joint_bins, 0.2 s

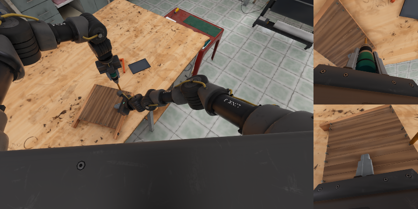R joints 53 -10 -120 54 0 -7 -106, 475 218 47, 25 74 -63, 95 -32 0, 0. L joints 83 18 -108 69 -69 2 -19, 594 203 185, 0 0 -100, 34 -94 0, 35. Torso joints 879. Base. Camera 109 -5 793, 44 -3 -90, -6 -100 0

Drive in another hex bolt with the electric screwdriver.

128 128 128 128 128 128 128 0 128 128 128 128 128 128 128 46 128 128 128 128
